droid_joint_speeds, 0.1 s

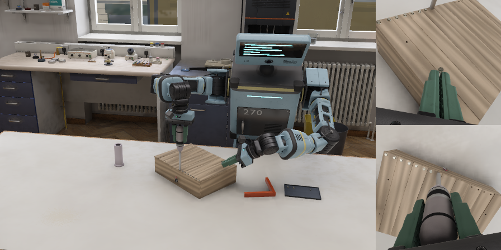R joints 135 50 -92 84 -82 99 39, 570 -346 989, 1 0 -100, -9 -100 0, 33. L joints 96 7 -68 74 -82 55 -36, 541 -156 876, -8 -83 -55, -99 1 14, 2. Torso joints 352. Base. Camera 2054 -68 1643, -92 -15 -37, -17 99 1

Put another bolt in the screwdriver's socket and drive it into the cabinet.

[0.00, 0.00, 0.00, 0.00, 0.00, 0.00, 0.00, 1.00, -0.11, -0.15, 0.05, -0.23, 0.05, -0.04, -0.64, 1.00, 0.000, 0.000, 0.000, 0.00]
